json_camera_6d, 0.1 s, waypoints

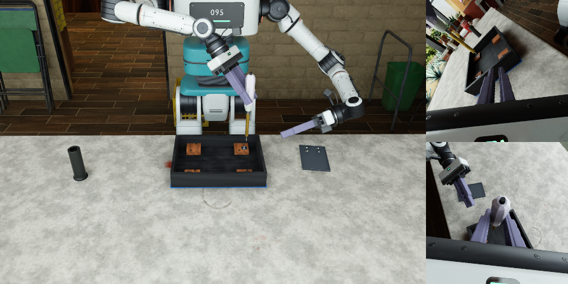R 118 -139 1150, 56 81 17, -49 49 -72, 28. L 255 -27 1287, -93 36 11, 12 0 99, 10. Base. Camera 781, 0 -83 -56
{"right": {"position": [0.118, -0.139, 1.150], "rotation": [0.668, -0.321, -0.671, -0.493, 0.485, -0.722], "gripper": 0.028}, "left": {"position": [0.255, -0.027, 1.287], "rotation": [-0.358, -0.933, 0.047, 0.122, 0.003, 0.993], "gripper": 0.010}, "base": [0.000, 0.000, 0.000]}

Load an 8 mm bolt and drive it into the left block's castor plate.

{"right": {"position": [0.073, -0.124, 1.130], "rotation": [0.667, -0.315, -0.675, -0.501, 0.482, -0.719], "gripper": 0.000}, "left": {"position": [0.260, -0.026, 1.290], "rotation": [-0.375, -0.905, 0.202, 0.217, 0.126, 0.968], "gripper": 0.010}, "base": [0.000, 0.000, 0.000]}
